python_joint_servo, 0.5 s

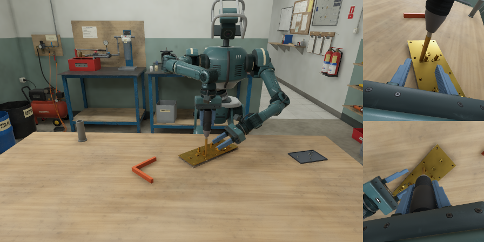R joints 98 24 -100 63 -81 87 -144, 588 -162 947, 1 0 -100, 5 -100 0, 37. L joints 54 11 -65 63 -82 39 -55, 571 -107 833, 21 -86 -47, -97 -24 1, 51. Torso joints 359. Base. Camera 1585 -283 1347, -93 1 -37, 0 100 0
right.servo_j([1.702, 0.411, -1.748, 1.100, -1.410, 1.510, -2.521])
right.gripper.move(0.037)
left.servo_j([0.943, 0.192, -1.137, 1.095, -1.427, 0.680, -0.962])
left.gripper.move(0.051)
torso.move(0.359)
base.move(0.000, 0.000, 0.000)

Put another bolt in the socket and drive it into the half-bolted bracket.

right.servo_j([1.702, 0.411, -1.746, 1.099, -1.408, 1.510, -2.522])
right.gripper.move(0.027)
left.servo_j([0.893, 0.366, -1.176, 1.527, -2.363, 0.700, 0.212])
left.gripper.move(0.044)
